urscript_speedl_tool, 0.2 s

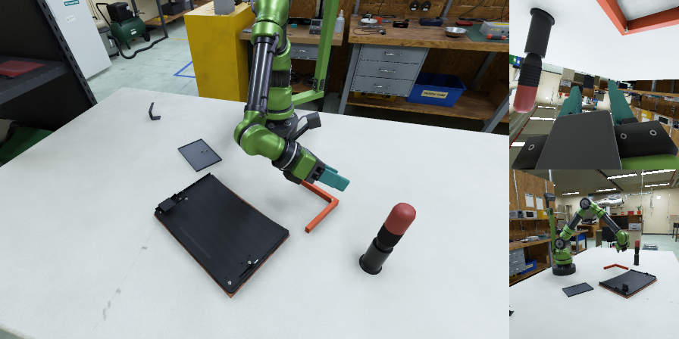R 173 399 386, 85 53 -3, -18 33 93, 43. Camera 542, -2 69 73, 100 2 0

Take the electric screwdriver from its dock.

speedl(in_tool([-0.096, -0.147, -0.031, -0.24, 0.64, -0.99]), a=5)
rq_move(127)
